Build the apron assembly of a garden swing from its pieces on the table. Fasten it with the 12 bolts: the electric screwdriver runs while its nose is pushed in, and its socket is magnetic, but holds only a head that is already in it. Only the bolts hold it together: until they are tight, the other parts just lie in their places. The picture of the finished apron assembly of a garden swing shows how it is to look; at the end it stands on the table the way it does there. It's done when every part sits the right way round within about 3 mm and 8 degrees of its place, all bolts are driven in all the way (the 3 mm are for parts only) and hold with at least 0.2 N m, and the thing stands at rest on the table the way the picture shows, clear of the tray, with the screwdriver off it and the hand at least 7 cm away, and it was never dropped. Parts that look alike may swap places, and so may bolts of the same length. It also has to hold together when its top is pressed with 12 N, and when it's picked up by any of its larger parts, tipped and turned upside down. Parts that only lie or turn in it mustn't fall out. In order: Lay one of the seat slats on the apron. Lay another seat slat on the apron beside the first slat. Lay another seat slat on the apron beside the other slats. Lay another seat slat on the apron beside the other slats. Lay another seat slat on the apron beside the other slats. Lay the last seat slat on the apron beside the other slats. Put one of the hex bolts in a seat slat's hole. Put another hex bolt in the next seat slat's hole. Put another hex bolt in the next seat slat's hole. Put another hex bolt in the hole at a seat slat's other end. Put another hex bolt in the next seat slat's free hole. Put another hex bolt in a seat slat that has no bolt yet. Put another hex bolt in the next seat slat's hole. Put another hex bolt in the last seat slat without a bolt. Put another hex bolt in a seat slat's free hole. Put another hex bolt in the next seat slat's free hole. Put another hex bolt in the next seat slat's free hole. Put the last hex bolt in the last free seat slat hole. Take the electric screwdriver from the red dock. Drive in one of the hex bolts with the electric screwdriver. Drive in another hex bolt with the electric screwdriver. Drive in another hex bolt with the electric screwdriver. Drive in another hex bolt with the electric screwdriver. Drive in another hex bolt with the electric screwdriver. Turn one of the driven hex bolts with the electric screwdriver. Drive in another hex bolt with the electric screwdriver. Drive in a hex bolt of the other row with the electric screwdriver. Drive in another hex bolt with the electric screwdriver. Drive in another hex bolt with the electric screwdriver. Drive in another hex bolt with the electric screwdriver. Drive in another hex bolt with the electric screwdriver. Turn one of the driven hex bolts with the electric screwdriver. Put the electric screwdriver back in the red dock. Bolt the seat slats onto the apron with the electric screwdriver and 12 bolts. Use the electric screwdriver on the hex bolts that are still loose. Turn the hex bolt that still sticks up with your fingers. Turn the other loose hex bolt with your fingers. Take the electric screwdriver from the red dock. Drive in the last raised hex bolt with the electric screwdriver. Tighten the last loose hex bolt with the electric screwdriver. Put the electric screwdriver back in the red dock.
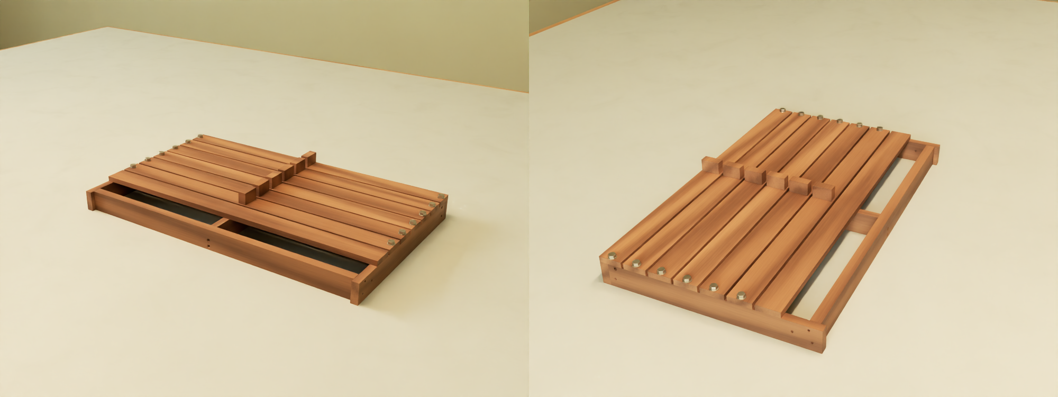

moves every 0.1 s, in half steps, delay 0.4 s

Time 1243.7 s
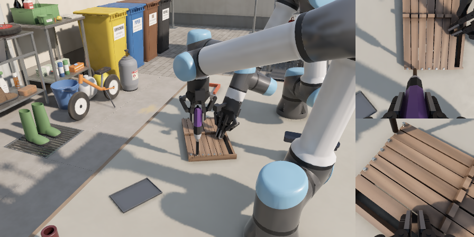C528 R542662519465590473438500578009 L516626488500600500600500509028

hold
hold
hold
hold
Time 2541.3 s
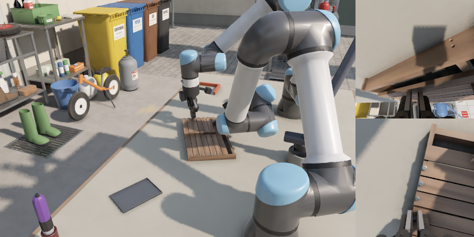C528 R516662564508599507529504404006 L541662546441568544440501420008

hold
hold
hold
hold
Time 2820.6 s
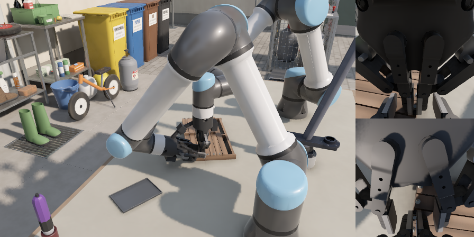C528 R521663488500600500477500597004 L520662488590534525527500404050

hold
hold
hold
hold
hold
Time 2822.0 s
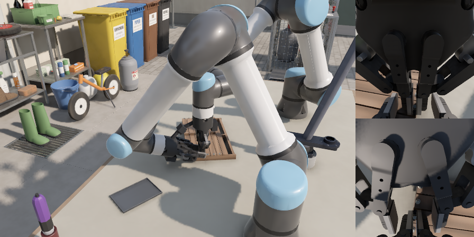C528 R521663488500600500477500597004 L520662488590534525527500404043

hold
hold
hold
hold
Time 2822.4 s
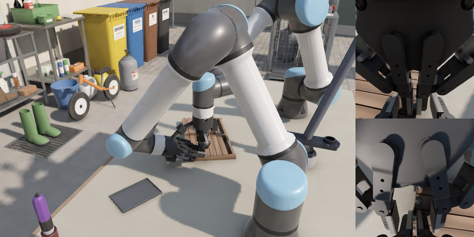C528 R521663488500600500477500597004 L520662488590534525527500404043

hold
hold
hold
hold
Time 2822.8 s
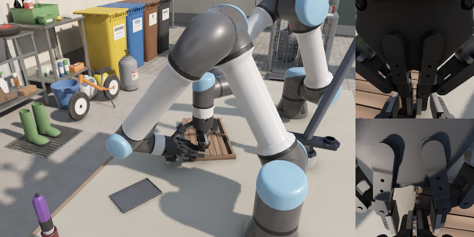C528 R521663488500600500477500597004 L520662488590534525527500404043

L500500500500500500460
L500500500500500500460
L498500501500500500460
L500500500500502500469
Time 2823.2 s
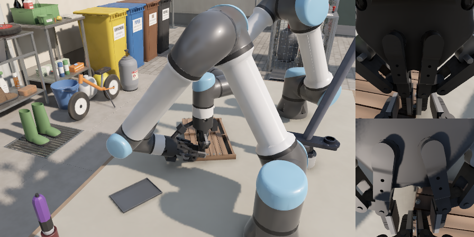C528 R521663488500600500477500597004 L520662488590534525527500404043

hold
hold
hold
hold
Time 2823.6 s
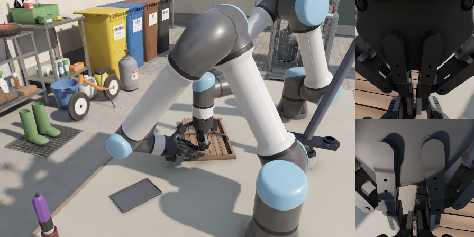C528 R521663488500600500478500597004 L520662488591535525526500404030

hold
hold
hold
hold
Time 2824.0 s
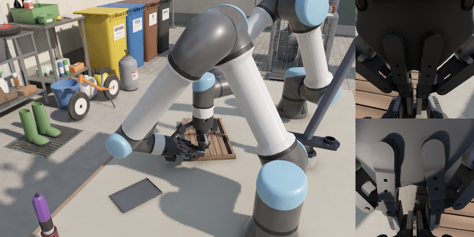C528 R521663488500600500478500598004 L520662488591535525526500404030

hold
hold
hold
hold
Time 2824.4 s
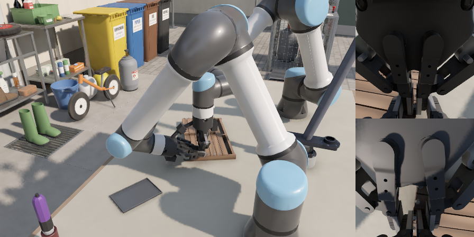C528 R521663488500600500478500598004 L520662488591535525526500403030

hold
hold
hold
hold
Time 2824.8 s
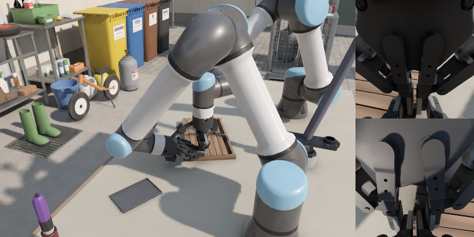C528 R521663488500600500478500598004 L520662488591535525526500403030

hold
hold
hold
hold
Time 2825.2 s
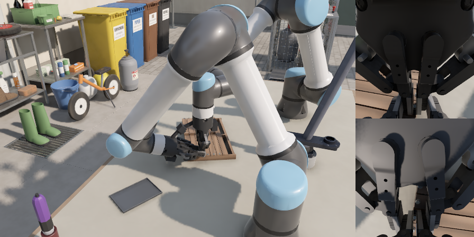C528 R521663488500600500478500598004 L520662488591535525526500403030

hold
hold
hold
hold
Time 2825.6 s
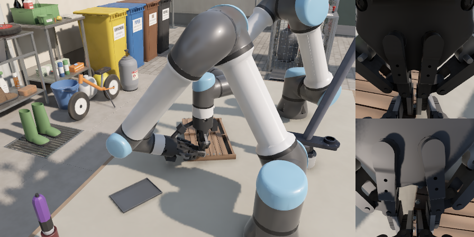C528 R521663488500600500478500598004 L520662488591535525526500403030

hold
hold
hold
hold
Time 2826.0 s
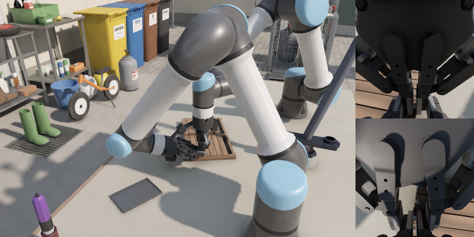C528 R521663488500600500478500597004 L520662488591535525526500403030

hold
hold
hold
hold
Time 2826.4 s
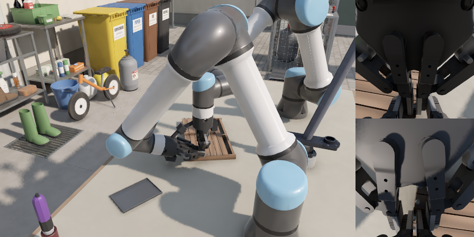C528 R521663488500600500478500597004 L520662488591535525526500403030

hold
hold
hold
hold
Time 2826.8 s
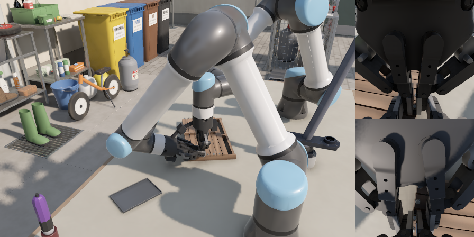C528 R521663488500600500478500597004 L520662488591535525526500403030

hold
hold
hold
hold
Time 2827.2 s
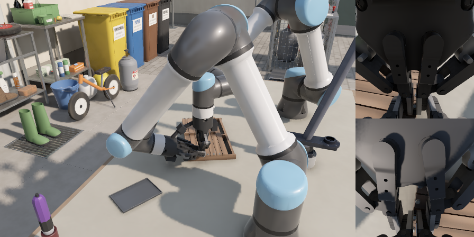C528 R521663488500600500478500597004 L520662488591535525526500403030

hold
hold
hold
hold
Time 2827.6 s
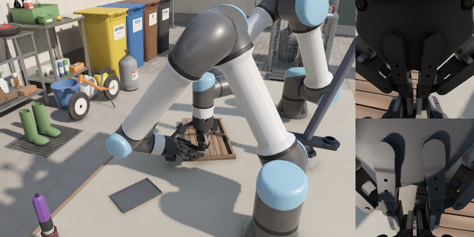C528 R521663488500600500478500597004 L520662488591535525526500403030

hold
hold
hold
hold
hold
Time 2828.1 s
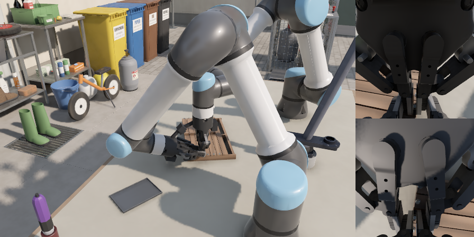C528 R521663488500600500478500597004 L520662488591535525526500403030

hold
hold
hold
hold
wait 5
